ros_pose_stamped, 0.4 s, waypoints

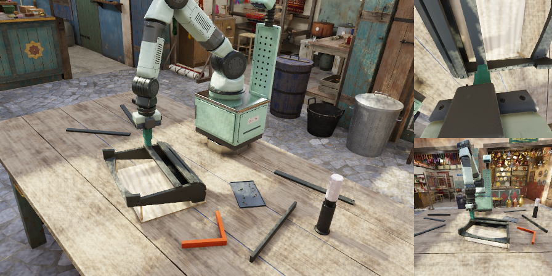R 393 -67 122, 0 0 -100, 97 -26 0, 0. Camera 998 838 713, -63 -62 -47, -71 70 5
pose: {position: {x: 0.3935, y: -0.0665, z: 0.1218}, orientation: {x: 0.794, y: 0.607, z: 0.000, w: 0.002}}
gripper: {position: 0.0000}

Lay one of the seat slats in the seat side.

pose: {position: {x: 0.3924, y: -0.0712, z: 0.1178}, orientation: {x: 0.794, y: 0.608, z: -0.001, w: 0.002}}
